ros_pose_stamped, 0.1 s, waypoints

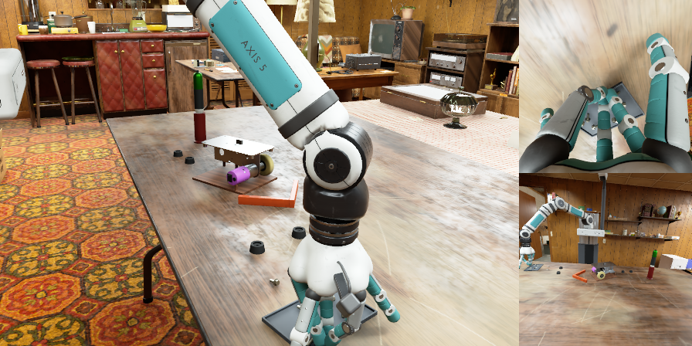R 512 -443 26, 0 0 -100, -25 97 0, 0, tips 0 -7 147, 89 -29 145, 6 3 150, -6 3 150, -100 -32 140. Base. Camera 230 -858 437, 38 86 -35, 92 -40 0
pose: {position: {x: 0.5116, y: -0.4431, z: 0.0255}, orientation: {x: 0.124, y: -0.992, z: 0.002, w: 0.002}}
gripper: {position: 0.0000}
thumb: {thumb_x: 0.0000, thumb_y: -0.0072, thumb_z: 0.1468}
index: {index_x: 0.0893, index_y: -0.0289, index_z: 0.1451}
middle: {middle_x: 0.0061, middle_y: 0.0026, middle_z: 0.1500}
ring: {ring_x: -0.0058, ring_y: 0.0027, ring_z: 0.1499}
little: {little_x: -0.1001, little_y: -0.0323, little_z: 0.1399}
base: {forward: 0.0000, left: 0.0000, turn_left: 0.000}

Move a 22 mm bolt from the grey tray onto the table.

pose: {position: {x: 0.5098, y: -0.4362, z: 0.0253}, orientation: {x: 0.128, y: -0.992, z: -0.002, w: 0.000}}
gripper: {position: 0.0005}
thumb: {thumb_x: 0.0000, thumb_y: 0.0021, thumb_z: 0.1412}
index: {index_x: 0.0890, index_y: -0.0287, index_z: 0.1453}
middle: {middle_x: -0.0033, middle_y: -0.0044, middle_z: 0.1446}
ring: {ring_x: 0.0038, ring_y: -0.0051, ring_z: 0.1442}
little: {little_x: -0.1000, little_y: -0.0322, little_z: 0.1403}
base: {forward: -0.0003, left: 0.0000, turn_left: 0.000}
